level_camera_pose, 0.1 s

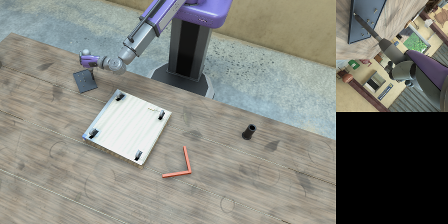R -377 945 937, -48 4 88, -86 18 -47, 0, tips 36 65 102, 19 32 74, 6 29 74, -8 26 69, -19 27 70. Base. Camera 1107, 5 85 53, 100 -5 0
R406736484452504588414518453000t500500500i500500500m500500500r500500500l500500500 B500500500

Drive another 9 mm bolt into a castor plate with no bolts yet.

R406736484452504588414518452000t499503499i501500498m500500501r500502482l503500480
